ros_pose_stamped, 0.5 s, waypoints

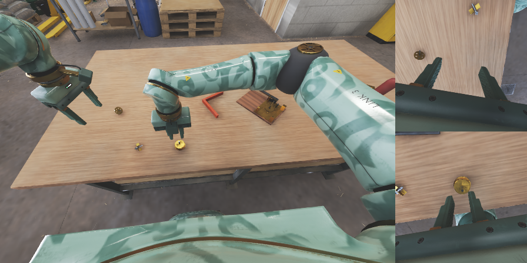R 427 48 98, 0 -1 -100, 5 -100 1, 28. L 490 320 182, 0 0 -100, -95 32 0, 70. Base. Camera 174 -6 510, 54 -5 -84, -9 -100 0
right_pose: {position: {x: 0.4268, y: 0.0484, z: 0.0983}, orientation: {x: 1.000, y: 0.025, z: -0.001, w: 0.005}}
right_gripper: {position: 0.0276}
left_pose: {position: {x: 0.4895, y: 0.3204, z: 0.1825}, orientation: {x: -0.584, y: 0.811, z: 0.000, w: 0.000}}
left_gripper: {position: 0.0701}
base: {forward: 0.0000, left: 0.0000, turn_left: 0.000}

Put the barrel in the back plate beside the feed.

right_pose: {position: {x: 0.4262, y: 0.0458, z: 0.0483}, orientation: {x: 1.000, y: 0.025, z: -0.001, w: 0.005}}
base: {forward: 0.0000, left: 0.0001, turn_left: 0.000}
